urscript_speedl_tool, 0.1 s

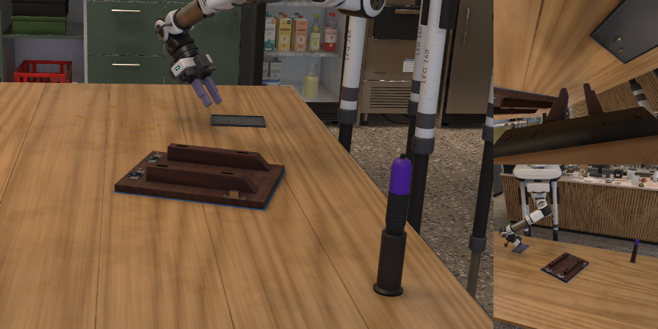R -65 507 2057, 53 74 -42, 62 1 79, 30. Base. Camera 591, 1 31 95, 100 -5 0

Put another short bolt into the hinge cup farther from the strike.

speedl(in_tool([0.068, 0.143, 0.008, 0.47, -0.28, 0.46]), a=5)
rq_move(185)
set_base([0.000, 0.000, 0.00])
